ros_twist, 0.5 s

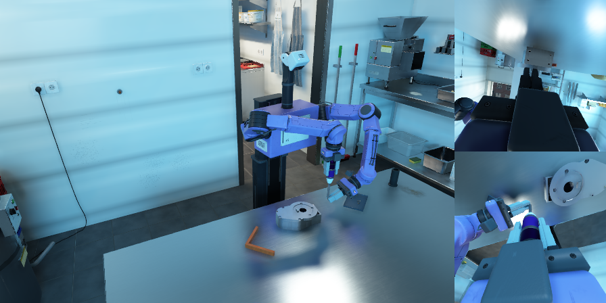R 464 -61 233, -1 0 -100, -27 -96 0, 35. L 465 -45 77, -22 -85 -48, 97 -25 0, 5. Base. Camera 1367 -1051 964, -81 41 -43, 47 88 -5

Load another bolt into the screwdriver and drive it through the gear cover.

right_twist: {linear: {x: 0.000, y: 0.001, z: 0.000}, angular: {x: 0.00, y: 0.00, z: 0.00}}
right_gripper: {position: 0.025}
left_twist: {linear: {x: 0.008, y: 0.042, z: 0.000}, angular: {x: 0.03, y: -0.01, z: -0.09}}
left_gripper: {position: 0.008}
cmd_vel: {linear: {x: 0.000, y: 0.000}, angular: {z: 0.000}}
